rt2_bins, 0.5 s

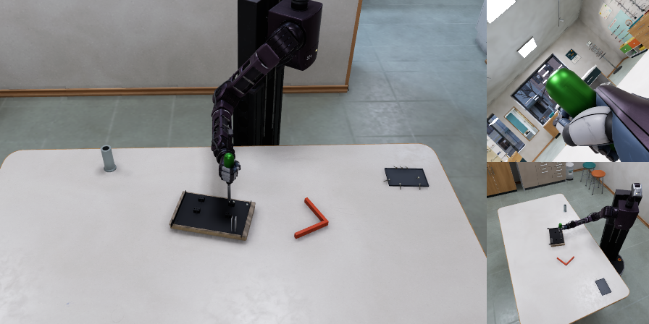R 181 -616 207, 98 -16 8, -17 -98 12, 0, tips 30 53 86, 17 30 58, 4 29 58, -8 26 55, -18 25 53. Base. Camera 819 -1646 1328, -39 64 -66, 85 53 1

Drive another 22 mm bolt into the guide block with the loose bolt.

0 129 128 126 128 128 128 255 128 128 128 128 128 128 128 128 128 128 128 127 128 128 128 128 128 128
